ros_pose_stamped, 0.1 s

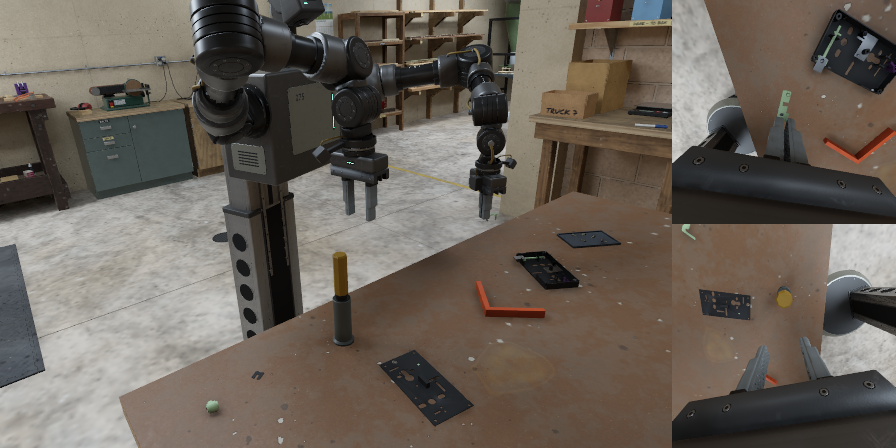R 421 -249 291, 0 0 -100, -99 14 0, 43. L 534 221 140, 1 -1 -100, 76 -65 1, 4. Base. Camera 875 -967 624, -54 75 -39, 82 57 -5
right_pose: {position: {x: 0.4212, y: -0.2487, z: 0.2910}, orientation: {x: -0.657, y: 0.754, z: 0.001, w: 0.002}}
right_gripper: {position: 0.0433}
left_pose: {position: {x: 0.5343, y: 0.2209, z: 0.1401}, orientation: {x: 0.909, y: 0.417, z: 0.001, w: 0.005}}
left_gripper: {position: 0.0037}
base: {forward: 0.0000, left: 0.0000, turn_left: 0.000}

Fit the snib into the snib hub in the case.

right_pose: {position: {x: 0.4245, y: -0.2411, z: 0.2918}, orientation: {x: -0.664, y: 0.748, z: 0.001, w: 0.002}}
left_pose: {position: {x: 0.5312, y: 0.2283, z: 0.1409}, orientation: {x: 0.906, y: 0.423, z: 0.001, w: 0.005}}
left_gripper: {position: 0.0000}
base: {forward: 0.0000, left: 0.0000, turn_left: -0.099}
